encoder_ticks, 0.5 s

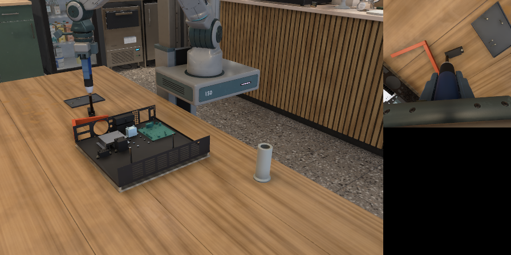R joints 60 40 -62 112 44 55 -21, -70 -445 930, 0 -1 -100, -84 54 -1, 32. Torso joints 500. Base. Camera 1146 -868 1304, -72 54 -43, 59 80 0
2733,2504,1347,3318,2547,2679,1809,32,500,0,0,2048

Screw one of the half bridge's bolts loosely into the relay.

2746,2492,1366,3311,2526,2674,1741,0,500,0,0,2048
